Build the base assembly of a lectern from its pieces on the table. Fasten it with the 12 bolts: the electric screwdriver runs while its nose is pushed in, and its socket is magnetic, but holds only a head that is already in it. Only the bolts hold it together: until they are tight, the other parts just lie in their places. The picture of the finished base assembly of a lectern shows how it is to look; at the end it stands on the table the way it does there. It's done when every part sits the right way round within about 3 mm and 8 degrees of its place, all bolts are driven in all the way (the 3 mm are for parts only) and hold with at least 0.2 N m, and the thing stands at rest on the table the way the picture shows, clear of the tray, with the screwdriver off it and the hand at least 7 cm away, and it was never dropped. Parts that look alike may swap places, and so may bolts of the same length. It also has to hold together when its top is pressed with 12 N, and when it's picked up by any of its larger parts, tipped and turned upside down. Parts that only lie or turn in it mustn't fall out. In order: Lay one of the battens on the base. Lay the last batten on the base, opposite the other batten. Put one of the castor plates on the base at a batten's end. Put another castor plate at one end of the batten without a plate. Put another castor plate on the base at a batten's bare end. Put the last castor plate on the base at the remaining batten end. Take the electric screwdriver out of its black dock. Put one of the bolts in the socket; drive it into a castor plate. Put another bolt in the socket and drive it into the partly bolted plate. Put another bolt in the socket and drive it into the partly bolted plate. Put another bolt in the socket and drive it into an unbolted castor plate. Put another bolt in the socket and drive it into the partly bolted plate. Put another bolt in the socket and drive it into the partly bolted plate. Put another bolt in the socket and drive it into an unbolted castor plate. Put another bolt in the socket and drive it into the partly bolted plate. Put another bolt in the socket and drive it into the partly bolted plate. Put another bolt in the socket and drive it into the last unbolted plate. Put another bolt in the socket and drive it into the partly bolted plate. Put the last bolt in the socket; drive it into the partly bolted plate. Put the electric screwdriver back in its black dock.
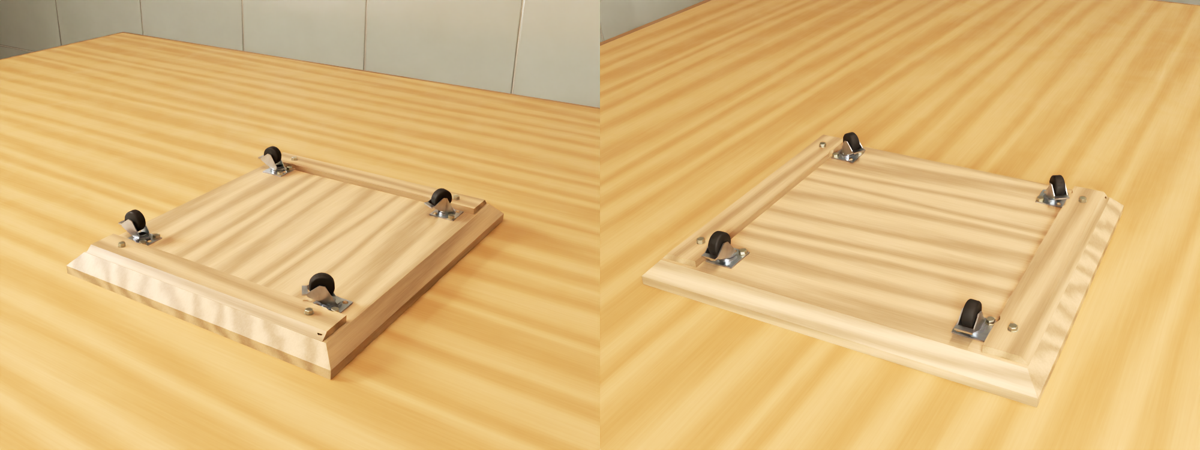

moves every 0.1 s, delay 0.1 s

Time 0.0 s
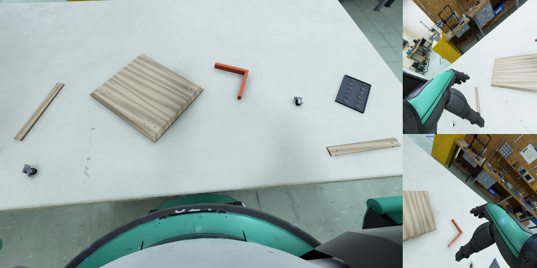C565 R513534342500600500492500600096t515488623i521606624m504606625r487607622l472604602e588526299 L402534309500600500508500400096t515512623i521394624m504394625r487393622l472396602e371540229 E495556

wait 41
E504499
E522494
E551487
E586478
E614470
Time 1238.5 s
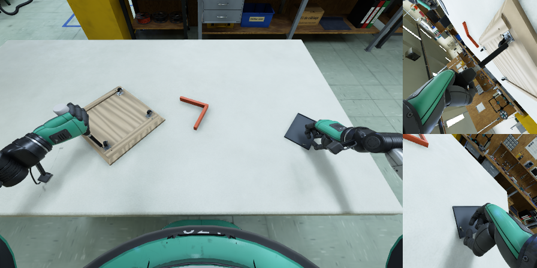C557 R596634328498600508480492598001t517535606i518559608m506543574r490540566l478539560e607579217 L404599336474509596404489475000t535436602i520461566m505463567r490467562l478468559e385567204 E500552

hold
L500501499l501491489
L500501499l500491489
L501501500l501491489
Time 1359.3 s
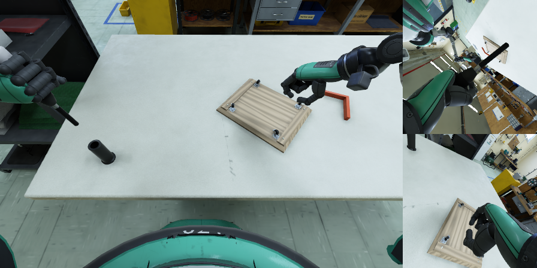C557 R566591338500600500430500571003t517534606i518560608m506544574r490540566l478539559e608575249 L425554326542505591411484542000t534436602i520461566m505463566r491466562l478468559e375550211 E500552

R501500500 Ll500493490 B499507500
hold
hold
Lm500492495
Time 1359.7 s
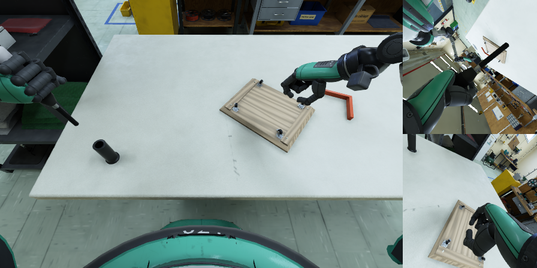C557 R566591338500600500430500571003t517534606i518560608m506544574r490540566l478539559e608575249 L424554326542505591411484542000t534436602i520461566m505463566r491466562l478468559e375550211 E500552

Lr499492494
hold
Li501493490
hold
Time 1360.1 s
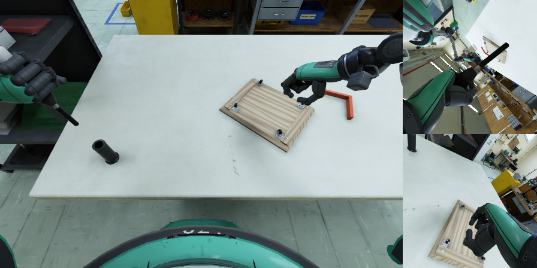C557 R566591338500600500430500571003t517534606i518560608m506544574r490540566l478539559e608575249 L424554326542505591411484542000t534436602i520461566m505463566r491466562l478468559e375550210 E500552

hold
hold
Lr498492494
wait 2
R500503500 L500502500e502510501
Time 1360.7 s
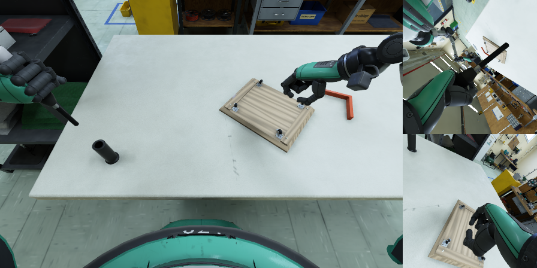C557 R566591338500600500430500571003t517534606i518560608m506544574r490540566l478539559e608575249 L424554326542505591411484542000t535436602i520461566m505463566r490467562l478468559e375550210 E500552

R500510500e506503499 L500510500i500493490e506528502
R500519500499500500500e510508499 L500518501499500500500e510544504
R501523500e511513500 L500522501l501493490e511550505
R500523500e510516500 L501522501e511549506
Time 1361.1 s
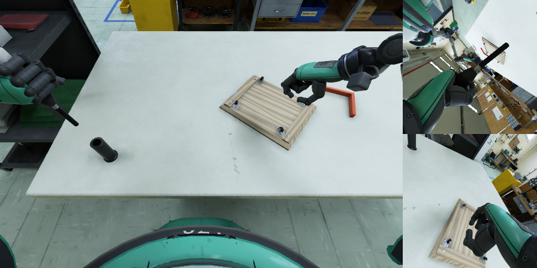C558 R566592336500600499430501571003t517534606i518560608m506544574r490540566l478539559e611573247 L424554324542505591411484542000t534436602i520461566m505463566r490467562l478468559e379561210 E500552

R500517500e509512500 L501516500r499491494e510541505
R500507500501500500500 L500507498e509530505
Re506497499
R500498499
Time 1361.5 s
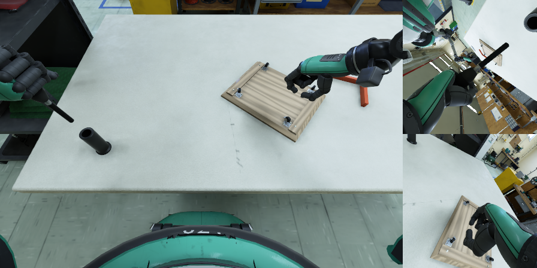C560 R566589333500600500430500571003t517534606i518560608m506544574r490540566l478539559e614567243 L424551320542505591411484542000t534436602i520461566m505463566r490466562l478468559e382566208 E500552

hold
Lm500492494
hold
Lr500492494
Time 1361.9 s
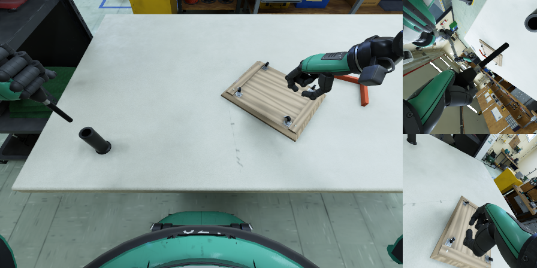C560 R566589333500600500430500571003t517534606i518560608m506544574r490540566l478539559e614567244 L424552320542505591411484542000t534436602i520461566m506463566r490466562l478468559e382566208 E500552

hold
hold
L501504502499500500500l500493490
L502512506496501500500
L502516508495501500500r499492494
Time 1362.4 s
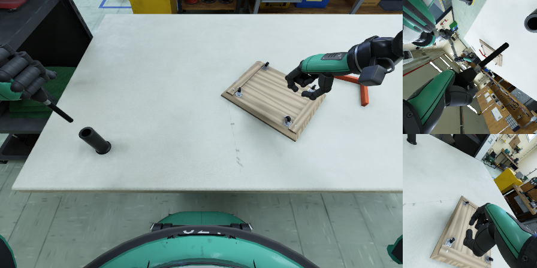C560 R566589333500600500430500571003t517534606i518560608m506544574r490540566l478539559e614567244 L425553321542506591411485542000t534436602i520461566m506463566r491466562l478468559e382565209 E500552

L501516506m500492495
L500514503
L500512500499500501500
L500510499
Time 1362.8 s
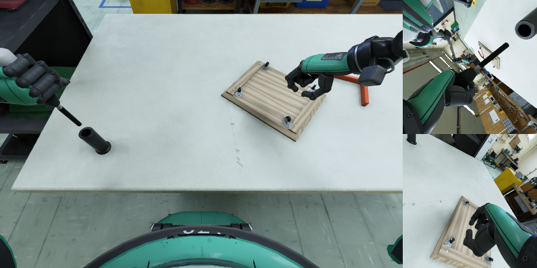C560 R566589333500600500430500571003t517534606i518560608m506544574r490540566l478539559e614567244 L425560323543509590411486544000t534436602i520461566m506463566r491466562l478468559e382565210 E500552

L500507500r498492494
L500504500
hold
L500500500499500500500
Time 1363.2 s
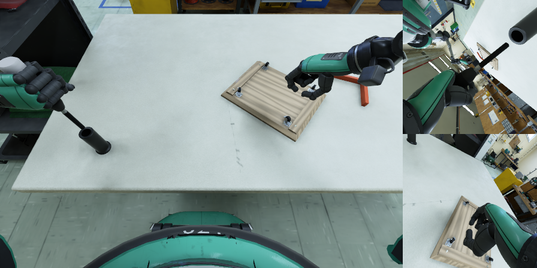C560 R566589333500600500430500571003t517534606i518560608m506544574r490540566l478539559e614567244 L425563323543510590411486544000t534436602i520461566m506463566r490467562l478468559e382566210 E500552

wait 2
Lm499492495
E502500
E519500
E548500
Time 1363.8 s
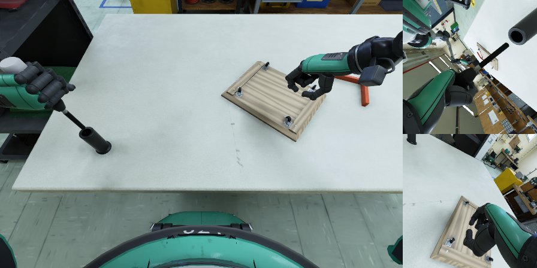C560 R568589331500600500431500573003t517534606i518560608m506544574r490540566l478539559e614567242 L427563325544510589412486545000t534436602i520461566m505463566r490467562l478468559e381566212 E501552

Lr499491494 E578500
E593500
Ll501493490 E586500
E558500
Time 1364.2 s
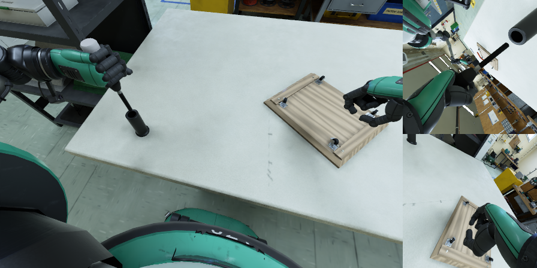C560 R598589302500600500460500591003t517534606i518560608m506544574r490540566l478539559e611567202 L463563343572510569432486572000t534436602i520461566m505463566r490466562l478468559e382566252 E521552

L500499499i500492491r500492494
hold
hold
Lm500492494
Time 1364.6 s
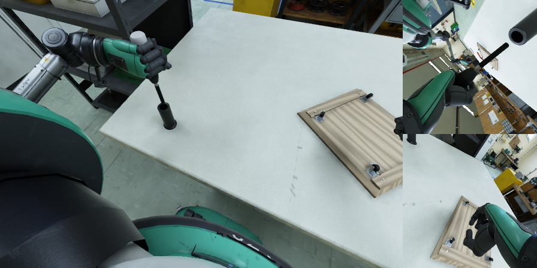C559 R604590291500600500469500595003t517534606i518560608m506544574r490540566l478539559e608567190 L475563346578510561440486579000t534436602i520461566m505463566r491466562l478468559e385566264 E527552

hold
Lr499492494
Ll500493490
hold
Li500493490
hold
Lm500492495
Lr498492494
hold
hold
hold
Ll501493490
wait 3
L500501500
L500502500i501493490r500492494l500493490
L500504500
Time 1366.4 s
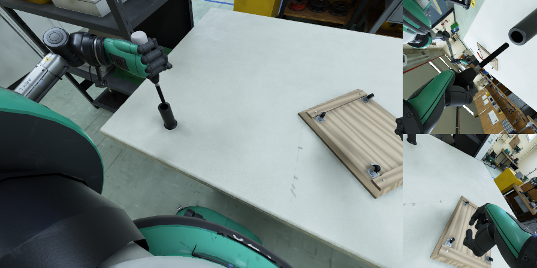C559 R604590291500600500469500595003t517534606i518560608m506544574r490540566l478539559e608567190 L475564346578510561440486579000t534436602i520461566m505463566r490466562l478468559e385566264 E527552

L499506500
L499507500
L499508499
L499508499
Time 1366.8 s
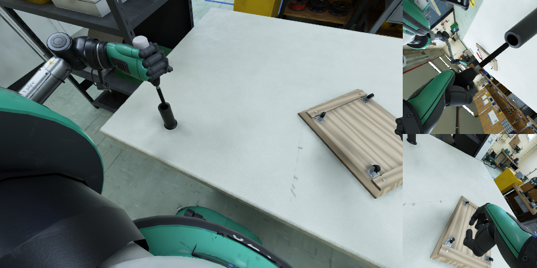C559 R604590291500600500469500595003t517534606i518560608m506544574r490540566l478539559e608567190 L474567346578510561440486579000t534436602i520461566m506463566r491466562l478468559e386567263 E527552

L500508500
L500506500r499492494
L500504500
hold
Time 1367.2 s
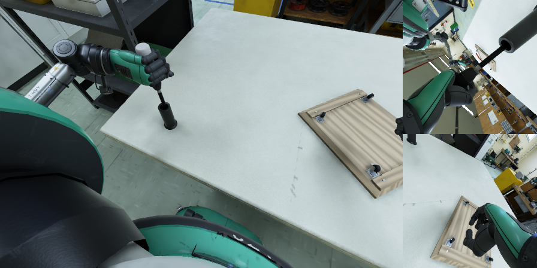C559 R604590291500600500469500595003t517534606i518560608m506544574r490540566l478539559e608567190 L474570346578510561440486579000t534436602i520461566m506463566r491466562l478468559e386568263 E527552

hold
Lr498492494
hold
Li500492490
hold
L500501500l501493490
L500506500
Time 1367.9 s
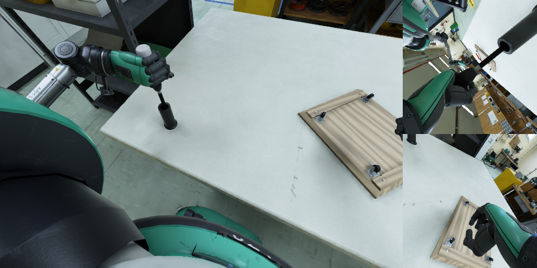C559 R604590291500600500469500595003t517534606i518560608m506544574r490540566l478539559e608567190 L474571346578510561440486579000t534436602i520461566m506463566r490467562l478468559e386568263 E527552

L500512500
L500519499
L500523499r499491494
L500524499
